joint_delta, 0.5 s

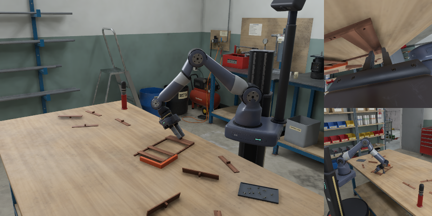R joints 63 61 75 25 84 24, 320 -302 33, 11 71 -70, -99 15 0, 24. Torso joints 455. Base. Camera 1669 334 660, -83 -47 -30, -49 87 0

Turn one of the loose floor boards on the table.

R501475505498519508500
